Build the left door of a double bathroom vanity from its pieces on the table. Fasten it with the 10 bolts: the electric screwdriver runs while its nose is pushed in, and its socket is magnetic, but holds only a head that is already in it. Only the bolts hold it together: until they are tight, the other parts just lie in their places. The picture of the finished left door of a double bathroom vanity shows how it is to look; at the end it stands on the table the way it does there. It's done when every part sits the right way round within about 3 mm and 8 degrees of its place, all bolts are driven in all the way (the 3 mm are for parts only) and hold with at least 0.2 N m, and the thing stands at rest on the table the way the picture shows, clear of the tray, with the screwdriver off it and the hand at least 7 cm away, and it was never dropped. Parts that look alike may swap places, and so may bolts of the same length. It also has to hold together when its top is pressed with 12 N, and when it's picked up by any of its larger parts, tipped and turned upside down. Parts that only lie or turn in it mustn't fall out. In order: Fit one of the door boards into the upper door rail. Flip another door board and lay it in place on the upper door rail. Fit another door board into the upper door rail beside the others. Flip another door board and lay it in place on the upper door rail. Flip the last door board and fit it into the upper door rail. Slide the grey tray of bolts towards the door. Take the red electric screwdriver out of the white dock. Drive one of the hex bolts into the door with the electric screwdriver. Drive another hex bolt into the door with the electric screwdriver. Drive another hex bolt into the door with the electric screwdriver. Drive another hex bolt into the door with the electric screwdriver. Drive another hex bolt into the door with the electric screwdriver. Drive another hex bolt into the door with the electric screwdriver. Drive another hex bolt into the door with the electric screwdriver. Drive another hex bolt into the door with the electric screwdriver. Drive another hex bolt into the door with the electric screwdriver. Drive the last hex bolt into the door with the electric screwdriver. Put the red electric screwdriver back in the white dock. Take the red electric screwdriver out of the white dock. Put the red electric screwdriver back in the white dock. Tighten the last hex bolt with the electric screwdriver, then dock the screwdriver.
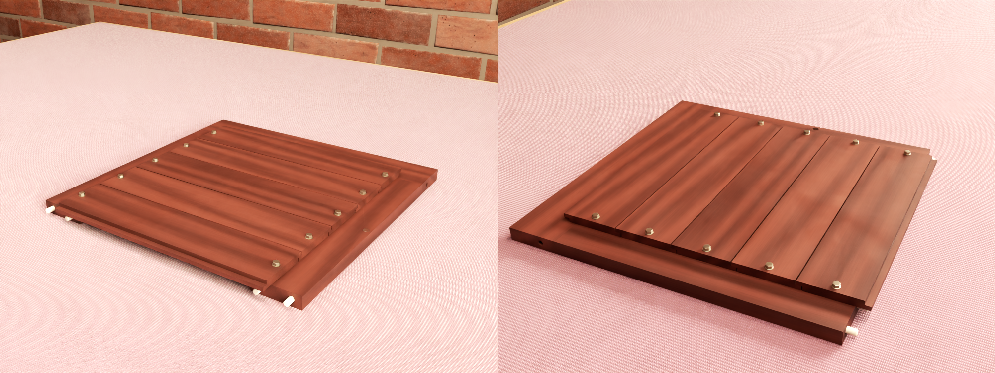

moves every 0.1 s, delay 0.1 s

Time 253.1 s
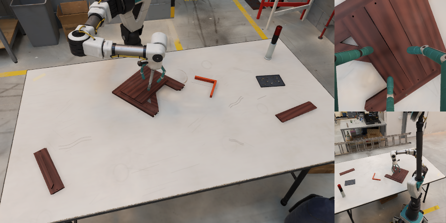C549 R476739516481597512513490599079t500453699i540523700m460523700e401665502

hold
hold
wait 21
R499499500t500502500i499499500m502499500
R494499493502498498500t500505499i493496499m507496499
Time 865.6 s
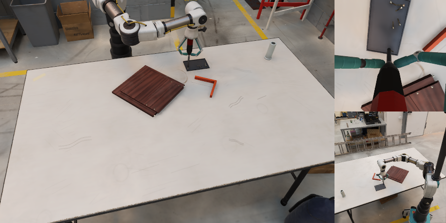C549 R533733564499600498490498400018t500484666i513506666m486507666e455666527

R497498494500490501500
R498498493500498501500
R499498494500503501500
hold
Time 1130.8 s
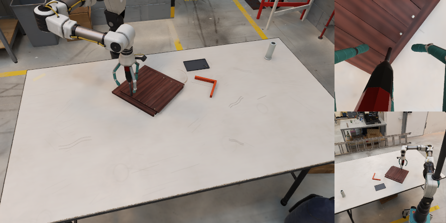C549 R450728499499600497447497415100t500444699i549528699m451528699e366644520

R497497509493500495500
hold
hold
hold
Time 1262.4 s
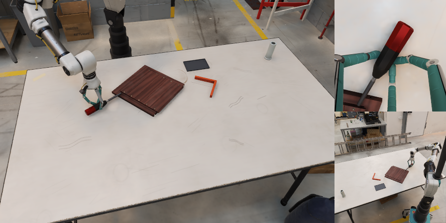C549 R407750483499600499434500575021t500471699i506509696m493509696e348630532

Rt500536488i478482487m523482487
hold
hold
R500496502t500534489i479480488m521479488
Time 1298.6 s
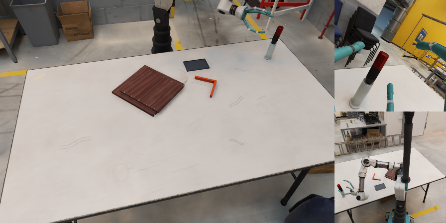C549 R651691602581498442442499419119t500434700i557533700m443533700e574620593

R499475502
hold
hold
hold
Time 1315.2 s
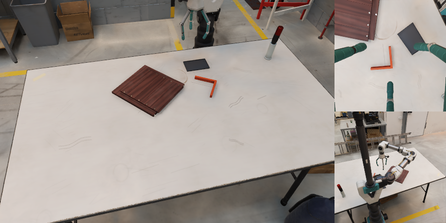C549 R535681545500600501581500559109t500439699i553531699m447530699e453625574

R563500525500491500500e543483467
R565500527500491500500
R565499528500490499500
R565500528500490499500
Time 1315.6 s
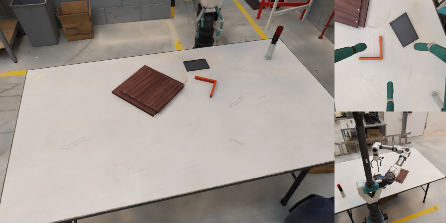C549 R554682552499600500575501566109t500439699i553531699m447530699e467619563

R565500527500490499500e558485474
R564501526500490499500
R564500526500490500500
R564499526500491499500
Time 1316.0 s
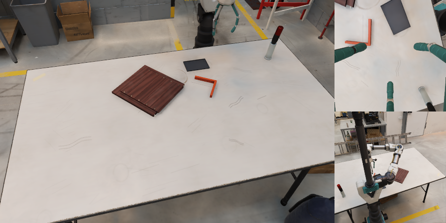C549 R575682559499600500567500574109t500439699i553531699m447530699e487614553

R565499526500491500500
R565499526500491499500
R565500527500490499500
R565500527500490499500e566493500
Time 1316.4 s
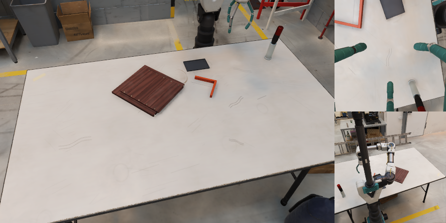C549 R595682567499600500559501581109t500439699i553531699m447530699e509610548

R565500527500490499500
R566499526499490499500
R566499526500491499500
R565499527500491499500
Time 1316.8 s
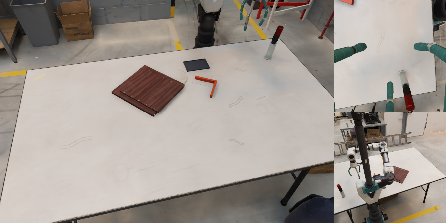C549 R619682575499600500549500587109t500439699i553531699m447530699e538608549

R565500527500491499500
R565501527499490499500
R565501526499490499500
R564500527499490499500
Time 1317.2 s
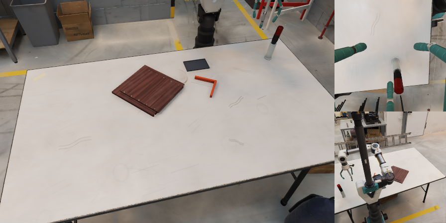C549 R638682582499600500541500591109t500439699i553531699m447530699e554608552

R564499527500490499500
R560501526500491499500
R550507521500493499500
R536513516499495499500
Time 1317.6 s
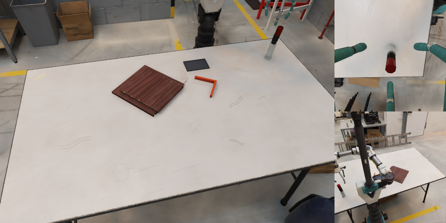C549 R658682590499600500530500595109t500439699i553531699m447530699e574610561

R520512509
hold
R501502502500499499500
hold
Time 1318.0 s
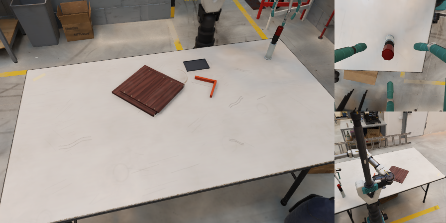C549 R668686593499600499526501597109t500439699i553531699m447530699e582613567

hold
hold
hold
hold
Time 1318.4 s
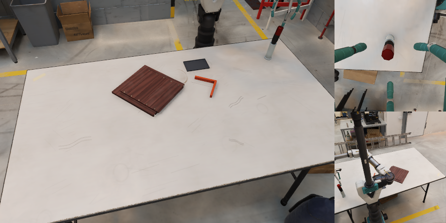C549 R668686593500600500525500597109t500439699i553531699m447530699e582613566

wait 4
R500500500
R501509499
R503519497
R503531496
R503539497
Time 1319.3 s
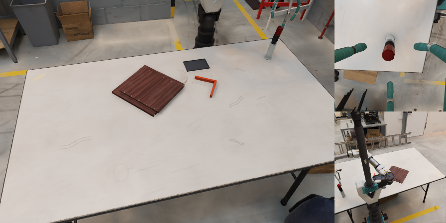C549 R668689593500600500526500597109t500439699i553531699m447530699e582614566

R501545499
R500547501
R500549501
R500549501
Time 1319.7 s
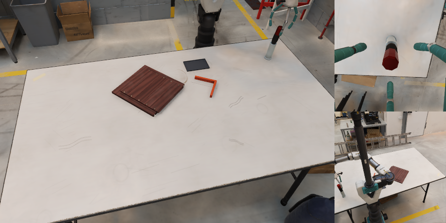C549 R669702592499600500526500597109t500439699i553531699m447530699e584621564

R500549500
R500546501t500503500i497499500m503499500
R500539501t500506500i496497500m504498500
R500532501t500508500i494496500m506496500
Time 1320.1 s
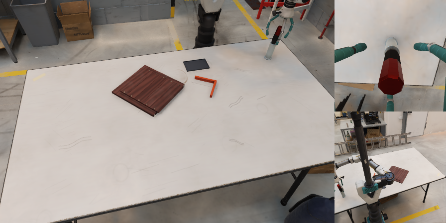C549 R669718592499600500525500597108t500439699i553531699m448530699e585629564

R500527501t500511500i491494500m509494500
R500522501t500505500i494497500m506496500
R500515501t500519498i476487497m524487497
Rt500535493i458476489m542476489
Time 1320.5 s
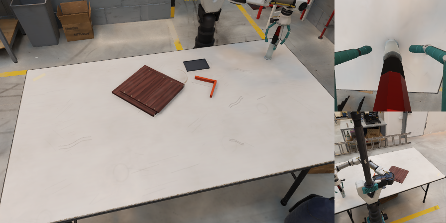C549 R669728592499600500526500597086t500451699i543525699m457525699e586634564

R499502501t500540490i452472483m547473483
Rt500484503i515509503m481511504
Rt500474505i520512503m471518506
Rt500471504i522514503m467520505
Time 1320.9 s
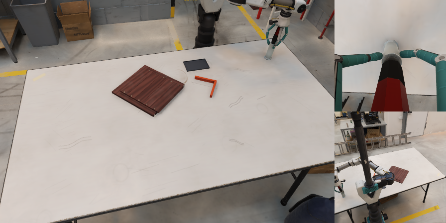C549 R669730592500600500525500597036t500475696i525514697m483509695e586635564

Rt500493500i507505500m490506500
Rt500511487i490495488m510494489
Rt500512493i490494495m510494499
Rt500511483i491494485m509495488
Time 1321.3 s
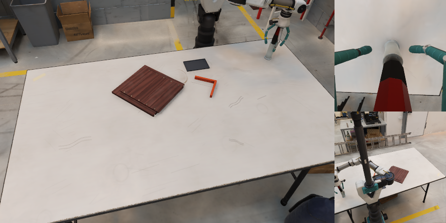C549 R669730592500600500526500597080t500454696i540524697m459524697e586635563

Rt500511477i491495476m509495477
Rt500512479i490494477m510494474
Rt500511490i495497491m508495484
Rt500509498i505503509m508495495
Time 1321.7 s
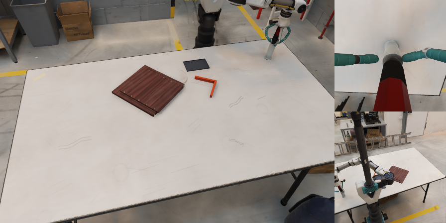C549 R669730592500600500526500597045t500472669i525515671m474515673e586635563

Rt500511500m509495499
Rt500511500m511494500
Rt500500499i503502500m501500500
Rt500501497i499499497m500500498
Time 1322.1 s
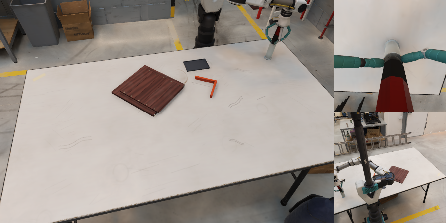C549 R669729591500600500526500597029t500483669i525515675m485509668e586635563

Rt500503496i495496496m502498496
Rt500506497i493495497m505497496
R500499502
Rt500506498i495497496m505498499
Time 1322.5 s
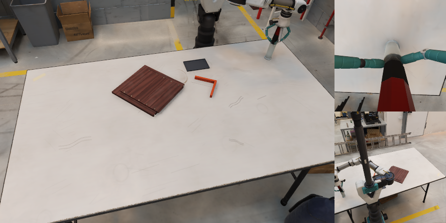C549 R669730591500600500526500597027t500483666i523514672m486508665e586635563

hold
hold
hold
Rm504497498
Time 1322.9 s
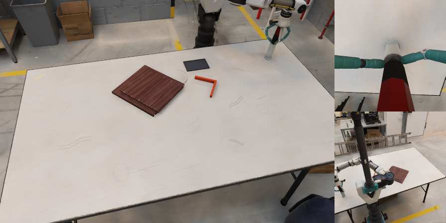C549 R669730591500600500526500597026t500484666i523514671m487508666e586635563

hold
Ri495497497
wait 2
R499497502
R499493502
R500488503
R500483503t500506497i496497497
R500480502
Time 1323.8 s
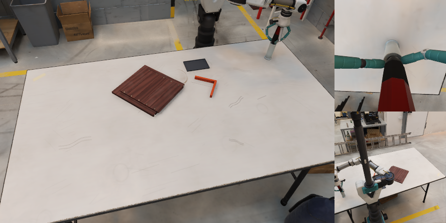C549 R669728592500600500525500597026t500484666i523514671m487508666e586635563

R499477501t500505497i495496497
R499473499m504497497
R499466500
R499458501
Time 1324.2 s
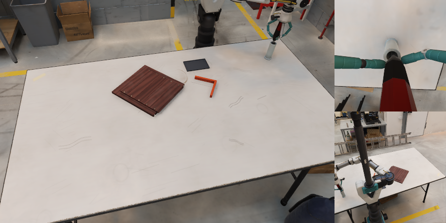C549 R669720592500600500525501597026t500485666i524514671m487508666e585630563

R499453501
R500452501
R500454501
R499459501
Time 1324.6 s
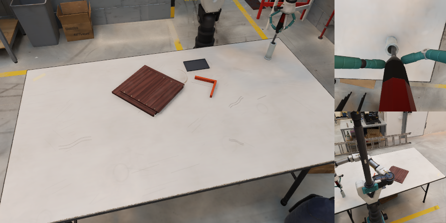C549 R669708592500600500526500597026t500485666i524514671m487508666e584624564

R499471502
hold
R499493501
hold
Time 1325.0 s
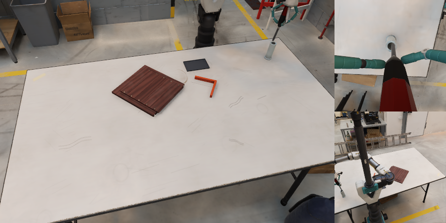C549 R669699592500600500526500597026t500485666i524514671m487508666e583619565

Ri495497498
hold
hold
hold
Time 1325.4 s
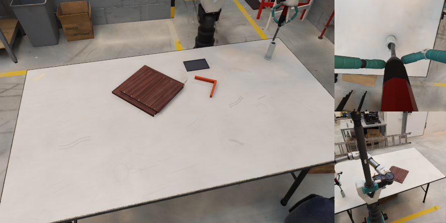C549 R669699592500600500526500597026t500485666i524515671m487508666e583619565

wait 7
Rm505497497
hold
hold
hold
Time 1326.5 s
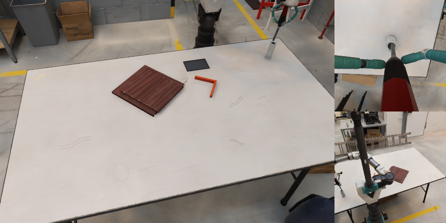C549 R669699592500600500526500597026t500485666i524515671m487508665e583619565

hold
hold
hold
Ri494497497
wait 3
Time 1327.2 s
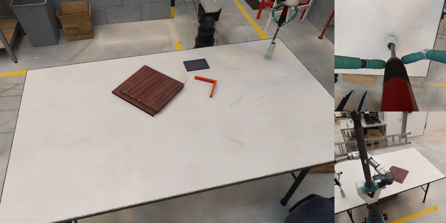C549 R669699592500600500526500597026t500485666i524515671m487508665e583619565

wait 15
Ri494496497
hold
hold
hold
hold
hold
hold
hold
hold
Rt500504498
hold
hold
hold
hold
hold
hold
hold
hold
hold
hold
hold
R492499505
R482499511
R473500516
R467500519
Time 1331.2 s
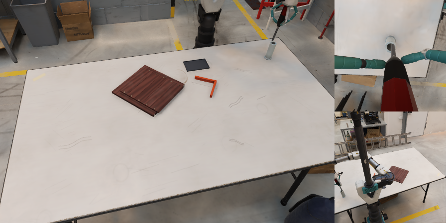C549 R667699593500600500525501597026t500485666i524515671m487508665e582619564

R465501520
R464501521
R464501521
R464501521
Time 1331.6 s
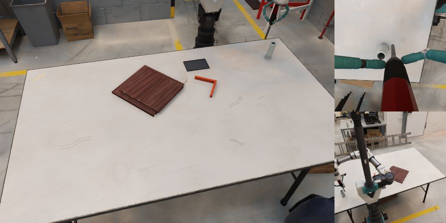C549 R657700599500600499525501597026t500485666i524515671m487508665e576616560

R464501521
R464501521
R464501521
R464501522
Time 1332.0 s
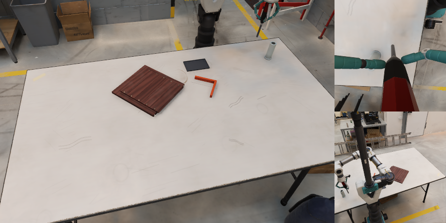C549 R645701606500600499526501597026t500485666i524515671m487508665e571614558

R465502521
R466504521m505497496
R473510517
R481518512
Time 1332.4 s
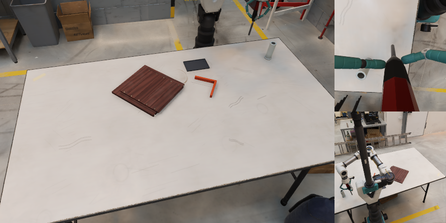C549 R634702612500600499526501597026t500485666i524515671m487508665e567612556

R490525506
R496529503m504498498
R500530502
R500530502
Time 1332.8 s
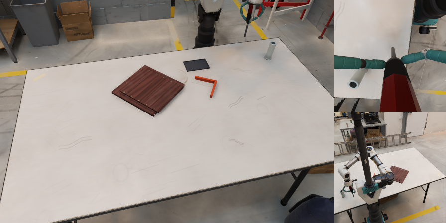C549 R629711615500600500526500597026t500485666i524515671m488508664e567616555

R500530502
R500530501
R500530501
R500530501
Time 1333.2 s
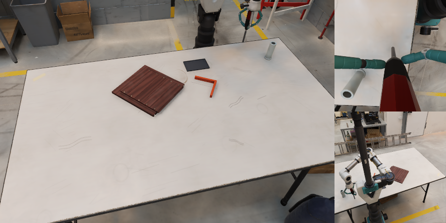C549 R629720615500600500526501597026t500485666i524515671m487508664e569620555

R501526501
R501522501
R501514501m504498499
R500507501
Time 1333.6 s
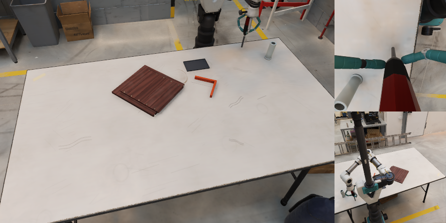C549 R629729615500600500526500597026t500485666i524515671m487508664e571625555

hold
hold
Rm505497497
hold
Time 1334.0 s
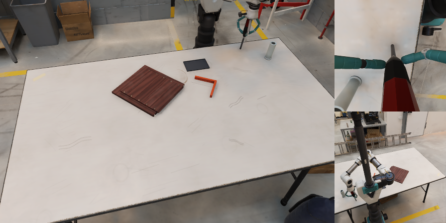C549 R629731615500600500526501597026t500485666i524515671m487509665e572626555

hold
hold
R500500502
R500501502
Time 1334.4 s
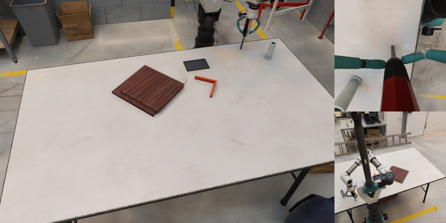C549 R629731615500600500526501597026t500485666i524515671m487509665e572626555

R500502501
R500502501
R500498501m504498498
hold
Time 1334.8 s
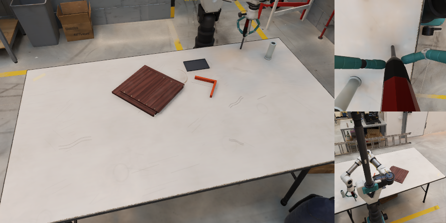C549 R629732615500600500526500597026t500485665i524515671m487508665e572627555

hold
hold
Ri493496497
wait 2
Rt500503499i496498498
Rt500502500i497498499m503499499
Rt500501500i498499499m502499500
R499500501i499499499m501500500
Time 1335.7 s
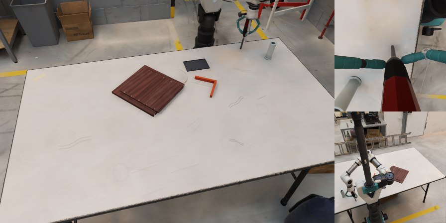C549 R629731616500600500526501597027t500485666i524515672m487509665e572627555

R499501502t500501499
R498502502i498498498m501500499
R498503503t500499500m500499500
R497503503
R497503503
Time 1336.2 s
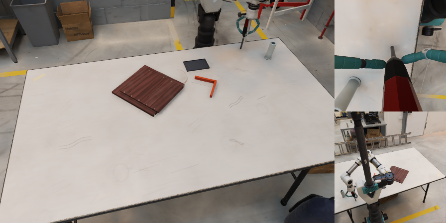C549 R629732616500600500526500597027t500484666i525515671m487509665e572627555

R497503503t500501500i499499499
R498503503
R498503503
R498502503t500501500i500499498
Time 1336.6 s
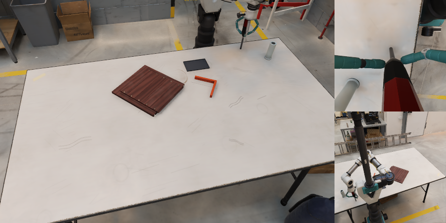C549 R628733617500600500526500597026t500484666i524514670m487508666e572627555

R498502503
R498502502t500503500i498499497m501499500
R499503502t500502500
R500503501t500502500
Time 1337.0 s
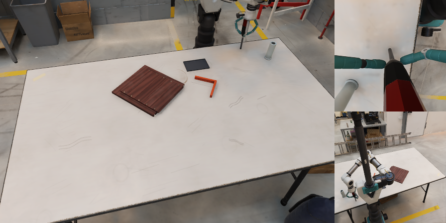C549 R627734617500600500526500597025t500486666i523513668m487508665e572628555

Rm502499501
Rm502499500
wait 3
Ri500499500
hold
Rt500504498i497498499m505497497
Rt500509495i490495496m510494494
Rt500513492i485492493m515492491
hold
